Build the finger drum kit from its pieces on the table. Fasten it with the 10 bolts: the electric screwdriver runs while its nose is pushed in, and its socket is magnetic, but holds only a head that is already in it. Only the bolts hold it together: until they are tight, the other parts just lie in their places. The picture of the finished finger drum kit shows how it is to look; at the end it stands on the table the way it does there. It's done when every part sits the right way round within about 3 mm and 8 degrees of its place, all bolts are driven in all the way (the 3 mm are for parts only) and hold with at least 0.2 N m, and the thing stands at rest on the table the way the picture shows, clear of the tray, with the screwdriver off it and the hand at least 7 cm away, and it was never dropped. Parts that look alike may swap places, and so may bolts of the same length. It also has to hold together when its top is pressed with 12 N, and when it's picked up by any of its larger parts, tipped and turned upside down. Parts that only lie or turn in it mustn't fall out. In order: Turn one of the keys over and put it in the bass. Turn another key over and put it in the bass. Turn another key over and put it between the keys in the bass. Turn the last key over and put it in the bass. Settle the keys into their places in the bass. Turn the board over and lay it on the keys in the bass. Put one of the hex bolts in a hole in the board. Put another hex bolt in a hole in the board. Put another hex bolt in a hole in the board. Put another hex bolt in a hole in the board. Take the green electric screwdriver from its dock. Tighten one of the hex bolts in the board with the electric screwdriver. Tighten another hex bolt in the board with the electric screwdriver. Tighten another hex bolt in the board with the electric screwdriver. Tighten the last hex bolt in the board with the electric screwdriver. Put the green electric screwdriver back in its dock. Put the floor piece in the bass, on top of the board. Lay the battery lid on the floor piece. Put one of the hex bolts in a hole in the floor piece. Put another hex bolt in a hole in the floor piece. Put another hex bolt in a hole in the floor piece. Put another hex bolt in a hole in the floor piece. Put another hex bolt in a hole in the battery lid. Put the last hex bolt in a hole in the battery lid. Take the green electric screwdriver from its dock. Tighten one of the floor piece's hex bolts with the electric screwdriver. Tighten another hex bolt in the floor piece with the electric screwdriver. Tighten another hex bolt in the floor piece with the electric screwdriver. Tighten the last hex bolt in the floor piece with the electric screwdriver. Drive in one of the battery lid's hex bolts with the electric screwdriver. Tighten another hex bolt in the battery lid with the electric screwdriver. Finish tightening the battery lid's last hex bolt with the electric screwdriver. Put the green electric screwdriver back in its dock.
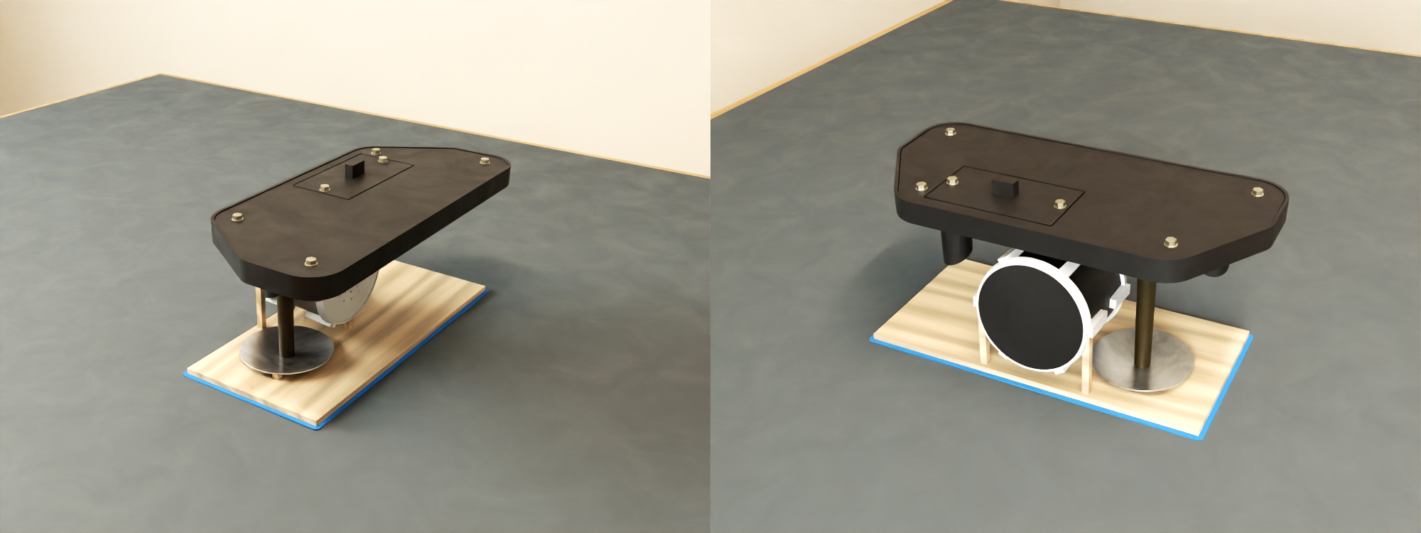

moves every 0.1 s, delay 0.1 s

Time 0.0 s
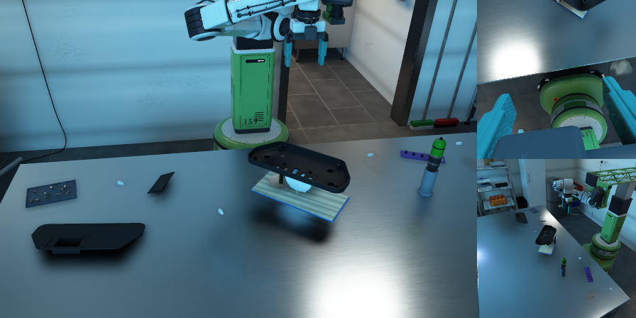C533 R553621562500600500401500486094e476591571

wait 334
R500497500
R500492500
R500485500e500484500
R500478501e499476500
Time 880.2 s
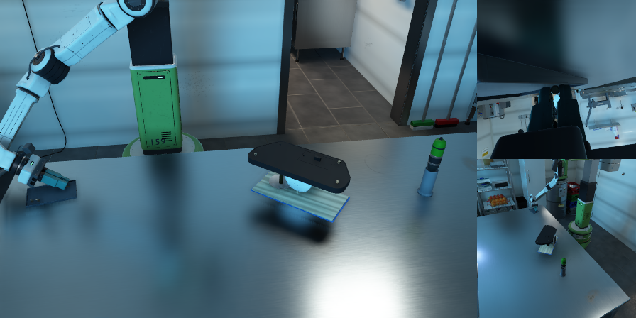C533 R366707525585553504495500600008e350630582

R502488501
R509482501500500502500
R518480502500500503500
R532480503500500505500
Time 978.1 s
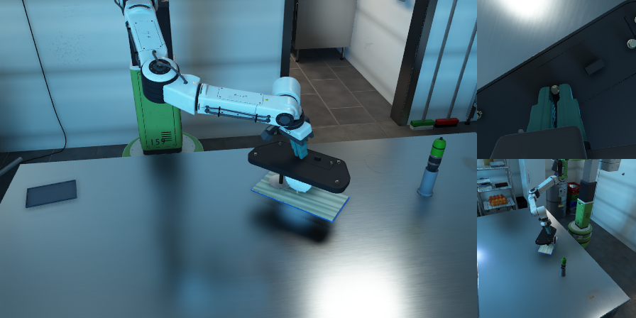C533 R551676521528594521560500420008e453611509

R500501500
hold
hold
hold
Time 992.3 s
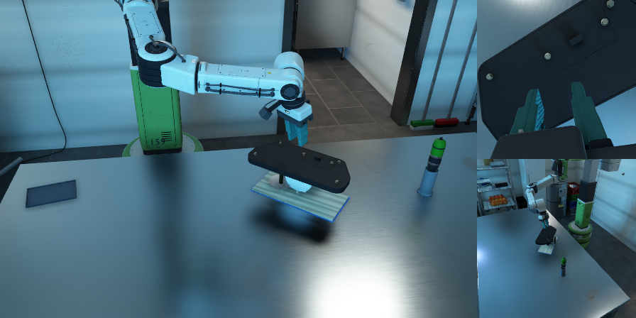C533 R544655511513599509560499420046e453594504

R482470478492499512500
R485477482493499509500
R489486487495500506500
R493492492
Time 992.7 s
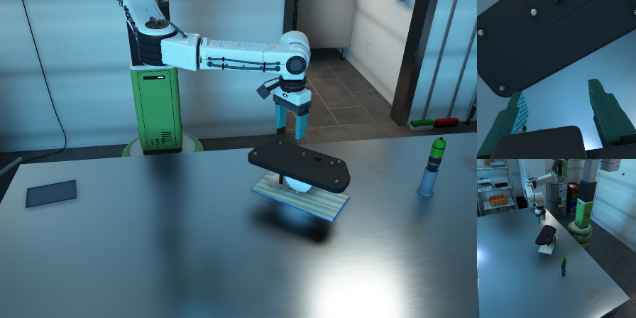C533 R538646505502600501561500421066e455583503

R497497496499500502500
hold
hold
hold
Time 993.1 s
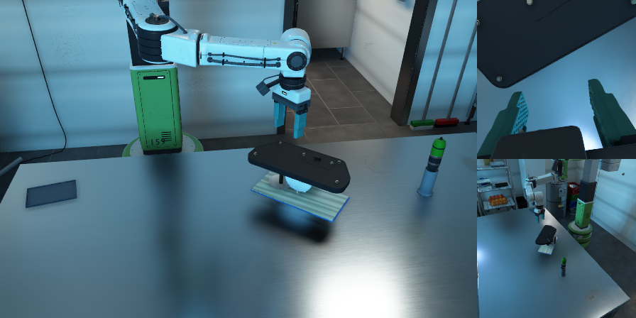C533 R537646504500600500561500421066e455582503

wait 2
B500503500
B500508500
B500514500
B500520500
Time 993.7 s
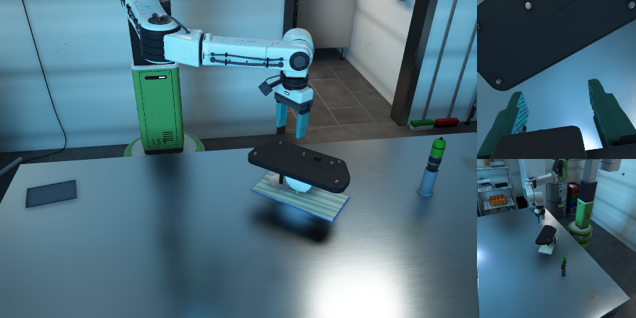C533 R541646504500600500561500421066e458582503

B500526500
B500532500
B500538499
B500543499
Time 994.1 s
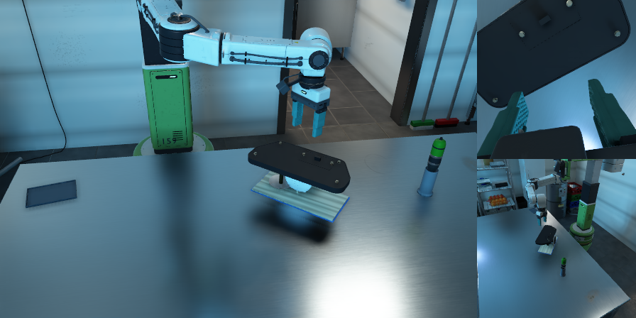C533 R554646506500600500561500421066e472582505

B499546500
B499550500
B500553500
B500556500
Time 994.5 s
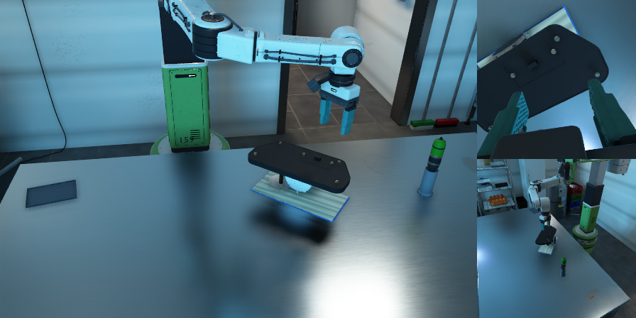C533 R579646510500600500561500421066e493582508

B500558499
B500558499
B500559500
B500559500
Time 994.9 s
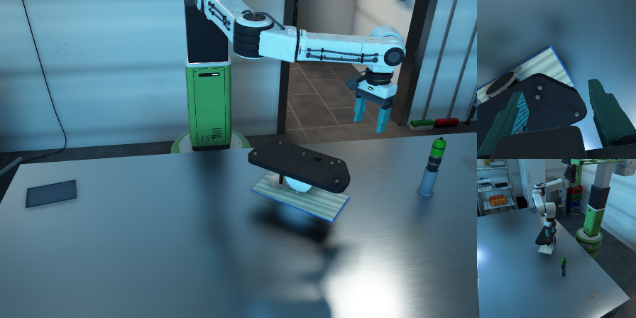C533 R601646512500600500561500421066e518582512

B499557500
B499555500
B500553499
B500550499
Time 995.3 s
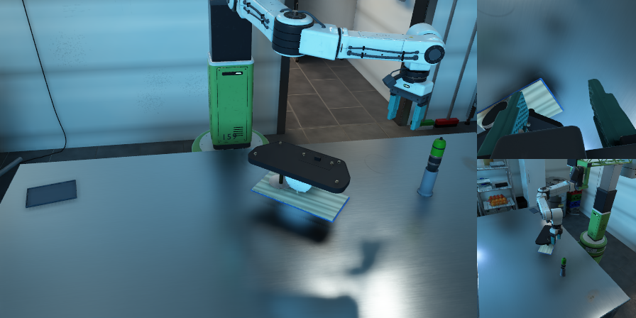C533 R628646516500600500561500420066e542582516

B500546500
B500541500
B500537500
B500532500
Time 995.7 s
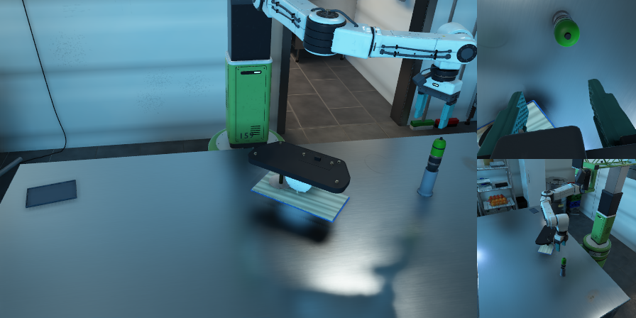C533 R643646518500600500561500420066e561582518

B499526500
B500520500
B500513500
B500507500
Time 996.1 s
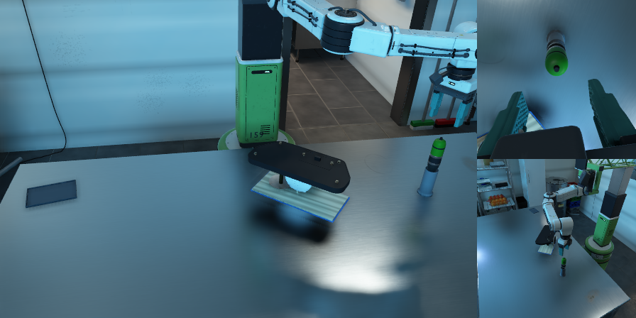C533 R652646520500600500561500420066e570582519

hold
hold
hold
hold
hold
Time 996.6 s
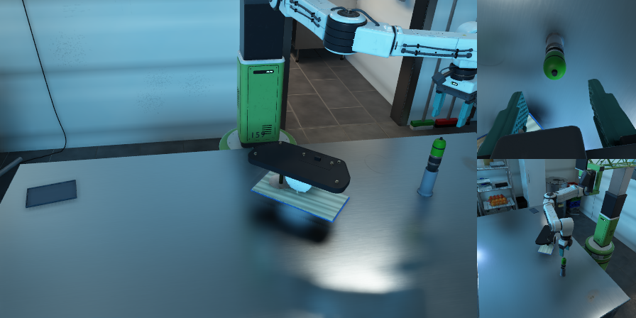C533 R653646520500600500560500420066e570582520

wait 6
R500500500
R499505500
R498511499
R498517498
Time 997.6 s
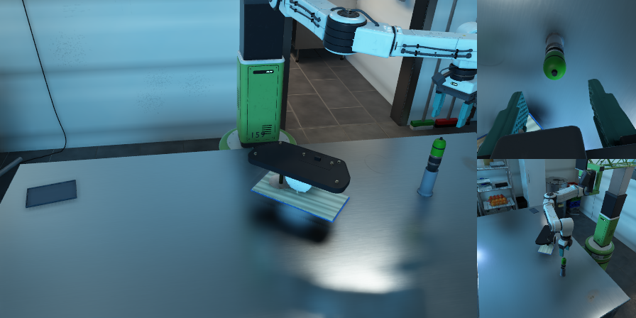C533 R652648520500600500561500420066e570584520

R498519498
R499517499
R499512500
R500506500
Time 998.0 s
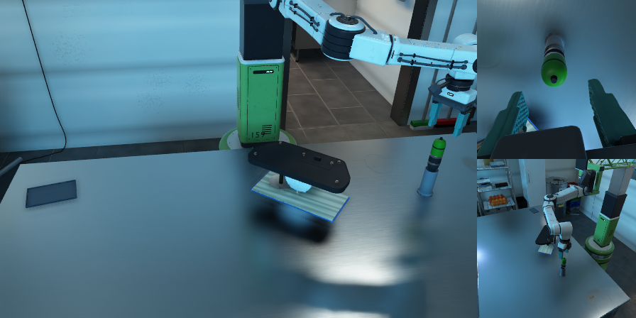C533 R652655519500600500560500420066e570587520

hold
R500500500
hold
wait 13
R500502502500500500495
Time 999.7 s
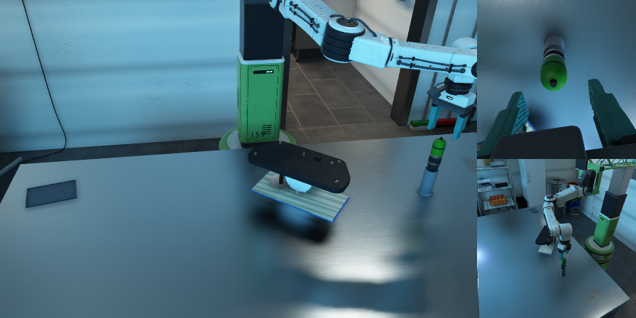C533 R652656519500600500561500420066e570588520

R501508504
R502515504500500500495
R502522503500500500494
R501527501
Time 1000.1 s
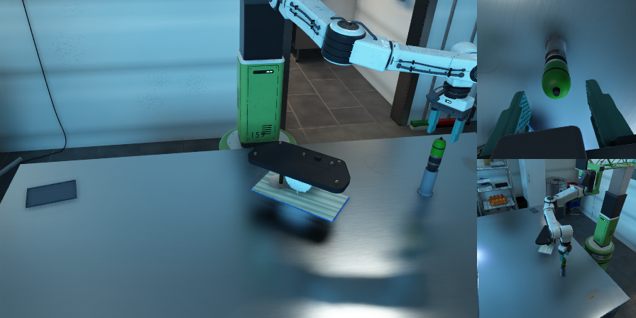C533 R652662520500600500561500420061e571591521

R500529500
R500529500500501500505
R500528500
R500525500
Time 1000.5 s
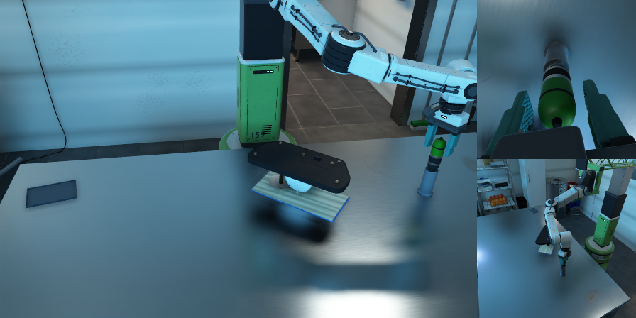C533 R653676520500600500560500420056e572597522

R500519500
R500512500
R500505500
hold
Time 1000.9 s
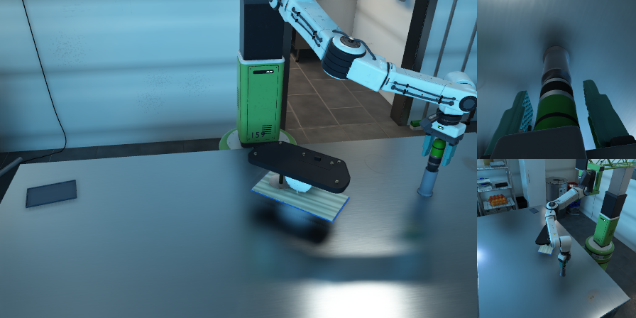C533 R653680520500600500560500420056e573601524

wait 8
R500500500500500500460
R500500500500500500460
R500499500500499500460
hold
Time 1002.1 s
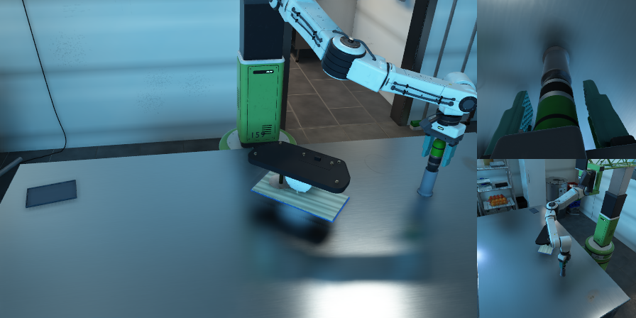C533 R653680520500600500560500420047e573601524

R499499501500500500460
R499500501500500500462
hold
R500500500
hold
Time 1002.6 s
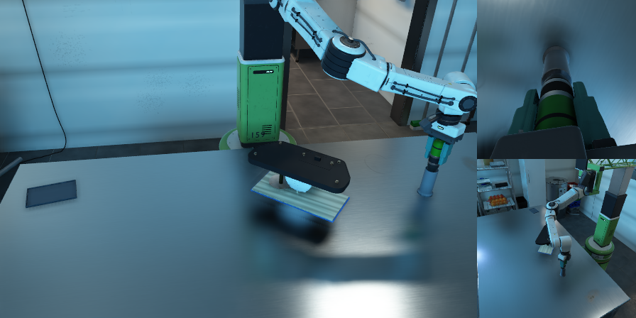C533 R653680520500600500561500420036e572600523

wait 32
R500499500
R499494500
R499487500
R500477500
R501468500
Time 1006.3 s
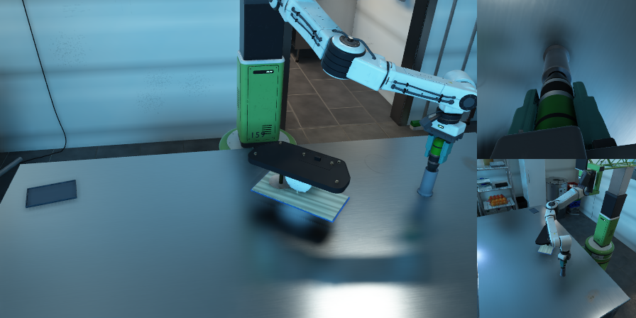C533 R652675520500600500561500420036e572598523

R500459501
R498454500
R491453499
R482456497
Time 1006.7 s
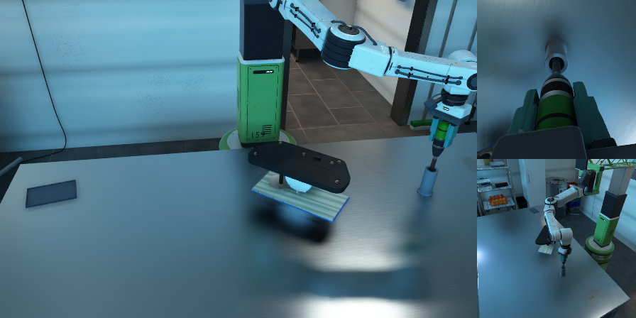C533 R651657520500600500561500420036e569588520

R469464496
R458471495
R452476495
R450478496
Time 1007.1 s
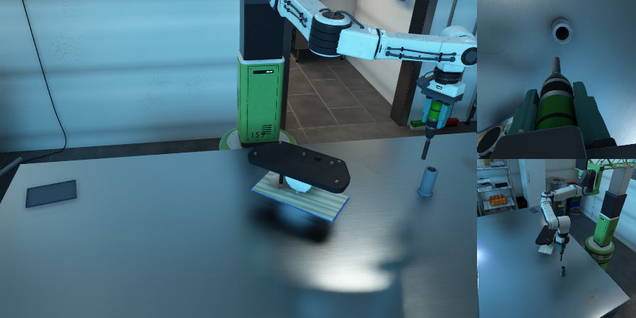C533 R638645518500600500561500420036e552581516

R449480495e449493498
R448482495
R448485495
R447488495
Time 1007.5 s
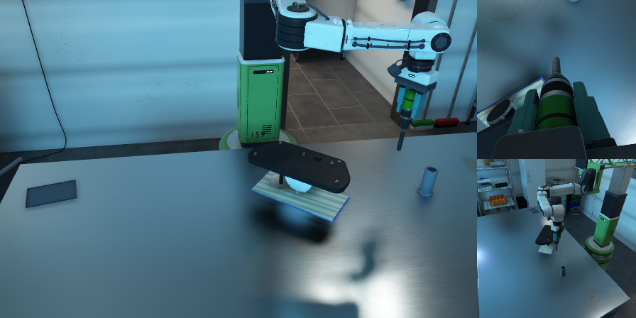C533 R616638516500600500561500420036e531577516

R446490495
R446493496
R450495496
R454497496
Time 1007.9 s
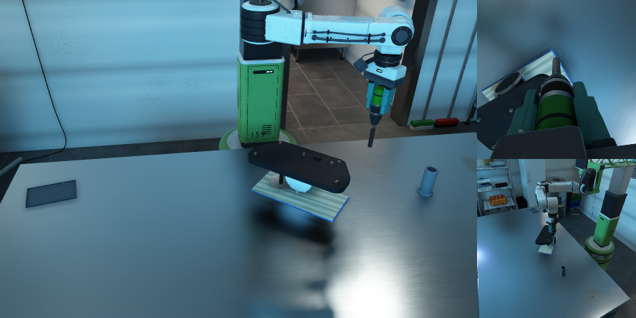C533 R591634514500600500560500420036e509575521

R462500496
R471504497
R484507498
R493509500
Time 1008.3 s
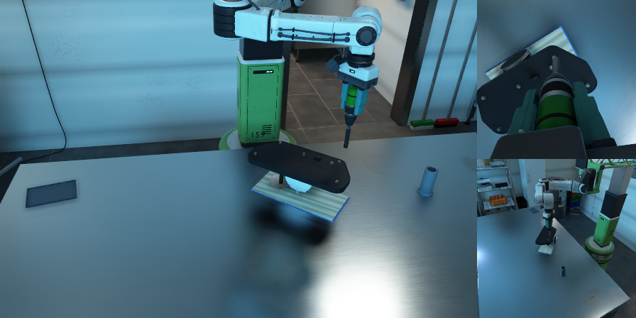C533 R579635512500600500560500420036e497576527

R498506500
hold
hold
hold
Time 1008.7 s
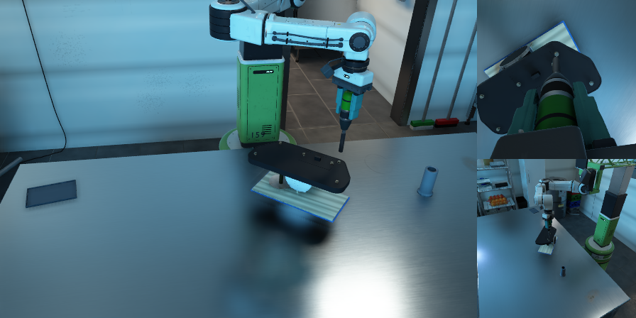C533 R578638512500600500561500420036e497577527

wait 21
R500500501
R500505500
R500510500
R499513499500500499500
R499513500
